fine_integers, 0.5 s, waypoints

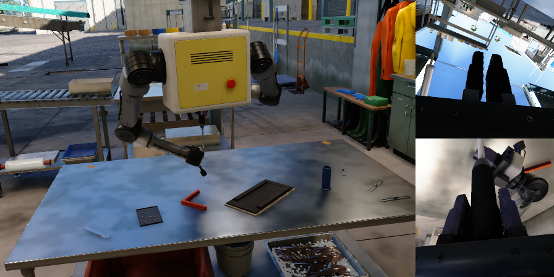R 399 -101 355, -9 22 -97, -90 -44 -2, 35. L 390 -40 151, 95 -20 -25, 14 96 -24, 8. Base. Camera -1384 459 819, 90 -30 -31, -33 -94 -5
39888,-10076,35496,-25357,15777,2877,3460,39002,-4049,15066,-327,18329,-3215,831,0,0,0

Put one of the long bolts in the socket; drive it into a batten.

28950,-22087,30222,-29490,8579,3129,0,35358,386,13219,-4607,22015,-5569,915,-1,26,-1
